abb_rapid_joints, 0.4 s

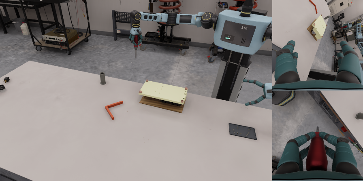R joints 48 80 -31 59 76 -101 -2, 390 -663 275, 0 0 -100, 91 -42 0, 7, tips 19 -13 128, 19 11 128, -19 12 128, -19 -13 128. L joints 30 68 -35 94 134 -65 69, 485 228 260, 16 -89 -42, -43 -45 79, 112, tips 18 66 131, 19 -66 131, -19 -66 131, -19 66 131. Torso joints 740. Base. Camera 1567 343 929, -62 -53 -59, -65 76 0
T_ROB_R: MoveAbsJ [47.8,80.5,-31.2,58.6,75.6,-100.7,-1.6], vmax, fine, tool0;
T_ROB_R: g_MoveTo 7.3;
T_ROB_R: Set_thumb [18.6,-12.8,128.4];
T_ROB_R: Set_index [18.6,10.7,127.7];
T_ROB_R: Set_middle [-18.6,11.7,128.0];
T_ROB_R: Set_ring [-18.6,-13.0,128.2];
T_ROB_L: MoveAbsJ [29.6,67.9,-35.4,93.7,134.3,-65.4,69.3], vmax, fine, tool0;
T_ROB_L: g_MoveTo 111.7;
T_ROB_L: Set_thumb [18.4,66.1,131.0];
T_ROB_L: Set_index [18.6,-65.9,131.2];
T_ROB_L: Set_middle [-18.6,-65.6,131.4];
T_ROB_L: Set_ring [-18.6,65.9,131.2];
Set_torso [739.7];
Set_base [0.0,0.0,0.0];

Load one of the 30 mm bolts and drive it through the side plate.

T_ROB_R: MoveAbsJ [47.7,80.8,-31.1,59.1,75.8,-100.9,-1.3], vmax, fine, tool0;
T_ROB_R: g_MoveTo 0.0;
T_ROB_R: Set_thumb [18.6,-8.2,126.3];
T_ROB_R: Set_index [20.6,0.6,122.9];
T_ROB_R: Set_middle [-16.6,1.7,123.1];
T_ROB_R: Set_ring [-16.6,0.0,122.0];
T_ROB_L: MoveAbsJ [29.3,68.2,-35.2,93.7,134.6,-65.4,69.0], vmax, fine, tool0;
T_ROB_L: g_MoveTo 111.3;
T_ROB_L: Set_thumb [18.4,66.3,131.0];
T_ROB_L: Set_index [18.6,-66.3,131.1];
T_ROB_L: Set_middle [-18.6,-65.9,131.2];
T_ROB_L: Set_ring [-18.6,66.5,131.1];
Set_base [0.2,-0.9,0.0];
